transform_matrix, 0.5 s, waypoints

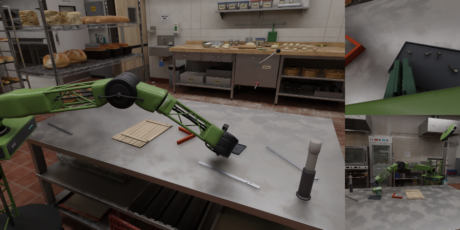R 1154 -118 10, 24 85 -48, 96 -27 0, 5. Base. Camera 747 -1105 601, 16 91 -38, 98 -18 -3
matrix: 0.129 0.963 0.236 1.154 0.462 -0.269 0.845 -0.118 0.877 0.000 -0.480 0.010; gripper: 0.005
base: 0.000 0.000 0.000

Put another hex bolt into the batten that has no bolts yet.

matrix: 0.158 0.965 0.210 1.147 0.587 -0.263 0.766 -0.117 0.794 0.002 -0.608 0.041; gripper: 0.000
